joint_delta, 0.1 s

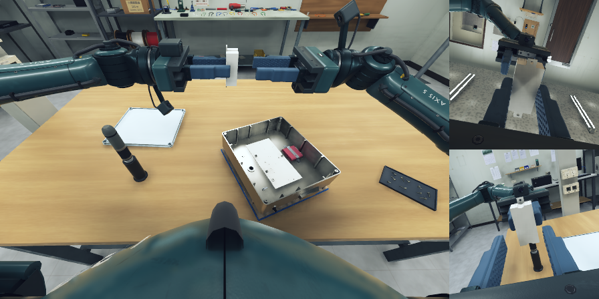R joints 64 55 -53 108 -29 46 -64, 439 -70 369, 1 100 1, 100 -1 0, 44. L joints 100 50 -99 108 10 33 85, 442 2 370, 0 -100 0, 100 0 0, 29. Torso joints 332. Base. Head 0 48. Camera 108 0 498, 67 0 -74, 0 -100 0

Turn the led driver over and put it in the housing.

R513472483503479471516500 L500500500500500500500489 B500500500
